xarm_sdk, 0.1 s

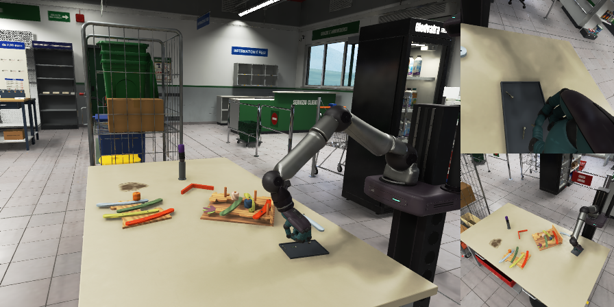R 574 53 30, 3 -15 -99, -69 71 -13, 0, tips 18 41 105, 19 54 107, 7 45 63, -10 42 57, -22 42 51. Base. Camera 1181 916 573, -37 -90 -22, -93 37 3
arm.set_servo_cartesian([574.0, 52.5, 30.5, -172.3, -4.7, -136.1])
arm.set_gripper_position(0)
arm.move_thumb(17.7, 40.8, 105.2)
arm.move_index(18.9, 54.0, 107.0)
arm.move_middle(6.5, 44.9, 63.5)
arm.move_ring(-9.9, 42.5, 56.8)
arm.move_little(-22.0, 41.6, 51.4)
base.move(0.0, 0.0, 0.0)

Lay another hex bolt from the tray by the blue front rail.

arm.set_servo_cartesian([564.3, 37.5, 33.3, -164.5, -6.4, -139.4])
arm.move_thumb(17.8, 42.9, 104.1)
arm.move_index(19.0, 51.9, 105.9)
arm.move_middle(6.5, 45.0, 63.6)
arm.move_ring(-9.9, 42.6, 57.7)
arm.move_little(-21.7, 41.7, 51.5)
base.move(0.0, -0.1, 0.0)
